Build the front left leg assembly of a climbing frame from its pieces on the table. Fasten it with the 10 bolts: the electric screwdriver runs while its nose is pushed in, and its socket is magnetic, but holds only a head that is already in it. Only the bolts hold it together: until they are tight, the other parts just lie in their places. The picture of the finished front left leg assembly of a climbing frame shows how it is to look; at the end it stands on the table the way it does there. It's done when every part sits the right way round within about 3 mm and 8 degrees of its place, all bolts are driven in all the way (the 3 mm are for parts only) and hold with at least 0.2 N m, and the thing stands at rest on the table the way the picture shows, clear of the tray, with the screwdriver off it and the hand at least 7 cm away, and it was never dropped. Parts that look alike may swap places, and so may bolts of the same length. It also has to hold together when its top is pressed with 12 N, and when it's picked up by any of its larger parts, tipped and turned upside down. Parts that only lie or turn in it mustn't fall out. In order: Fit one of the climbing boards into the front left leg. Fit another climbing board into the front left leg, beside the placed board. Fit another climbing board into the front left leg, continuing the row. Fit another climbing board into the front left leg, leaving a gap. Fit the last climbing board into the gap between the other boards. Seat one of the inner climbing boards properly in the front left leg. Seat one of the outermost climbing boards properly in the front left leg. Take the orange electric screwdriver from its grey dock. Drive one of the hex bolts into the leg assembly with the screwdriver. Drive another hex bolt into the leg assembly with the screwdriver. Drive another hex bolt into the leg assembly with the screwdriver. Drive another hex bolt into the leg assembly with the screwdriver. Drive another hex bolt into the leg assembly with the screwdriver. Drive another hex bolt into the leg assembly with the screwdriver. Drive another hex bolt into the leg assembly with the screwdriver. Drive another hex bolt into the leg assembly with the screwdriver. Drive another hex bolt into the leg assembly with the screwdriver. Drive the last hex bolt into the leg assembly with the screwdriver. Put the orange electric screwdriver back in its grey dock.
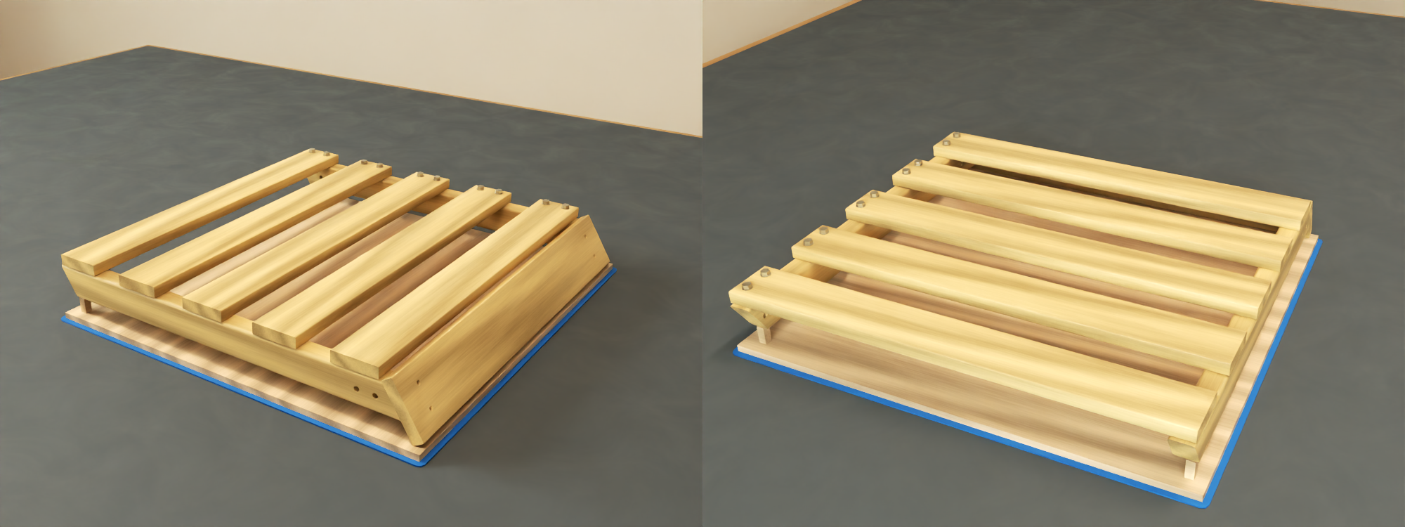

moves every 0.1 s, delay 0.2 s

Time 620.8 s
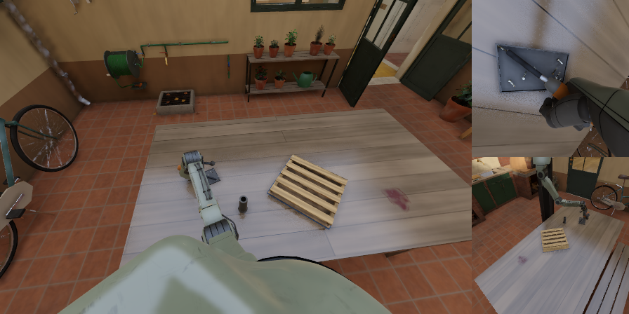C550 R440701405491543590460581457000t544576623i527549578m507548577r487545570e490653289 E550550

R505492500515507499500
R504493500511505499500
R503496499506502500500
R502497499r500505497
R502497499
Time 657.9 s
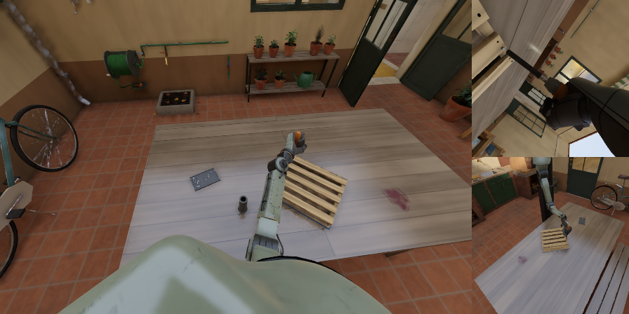C550 R594659410596502526474504596000t544576623i527549578m507548578r487545570e524658282 E550550

hold
hold
hold
hold
Rr499504497
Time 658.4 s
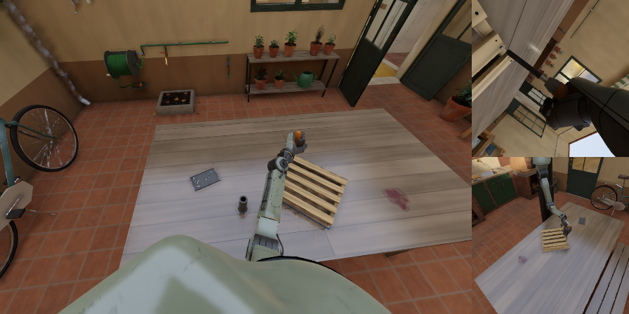C550 R594659410596502526474504596000t544576623i527549578m507548578r487545570e524658282 E550550

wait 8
Ri500507492
hold
Rm500509495
hold
hold
hold
Rr500503496
hold
hold
hold
Rm500508494
hold
hold
Ri501507493
hold
hold
hold
hold
Rr500504497
hold
Ri501507492
hold
hold
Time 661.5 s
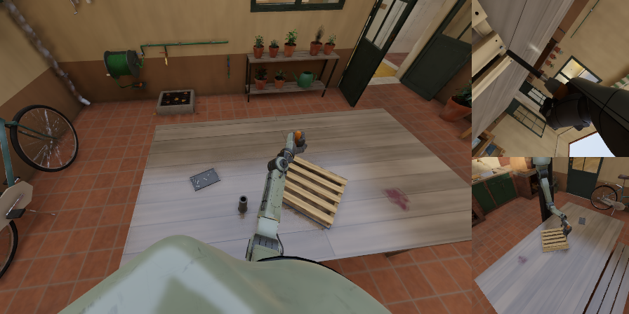C550 R594659410596502526474504596000t544576623i527549578m507548578r487545571e524658282 E550550

hold
hold
hold
hold
Rr500504496
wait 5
Rm499509495
Rr499504496
R498497499
R495495499
R486495499500498501500
R477495497500497501500
R465498495500495501500
R455500495500494500500
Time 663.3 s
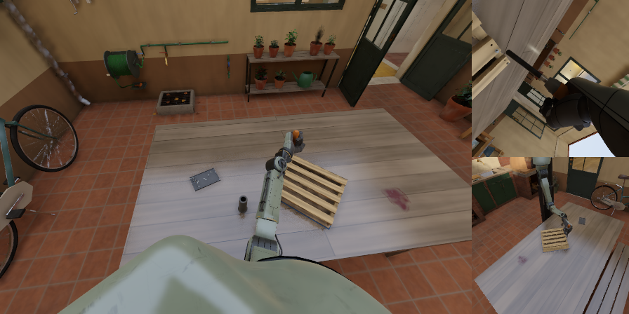C550 R589657410596503528472504596000t544576623i527549578m506548578r486545571e523659281 E550550

R451503494500494500500m500508494
R451504494500493501500
R451505495500493501500
R451505496500493501500
R450504496500493501500
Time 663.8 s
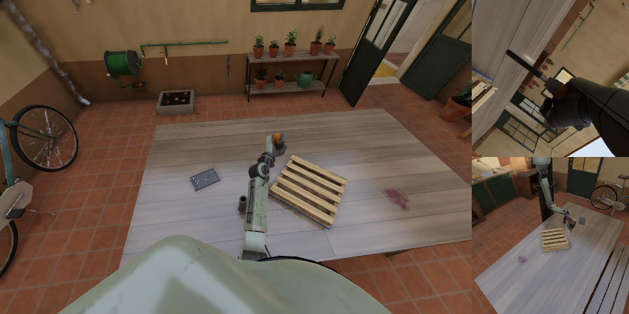C550 R564659407592503540460504592000t544576623i527549578m507548578r486545571e516663272 E550550

R449504497500493501500
R448505497500494500500m501508495
R449504497500494500500
R449503495499493501500
R449502493499493501500r500504497
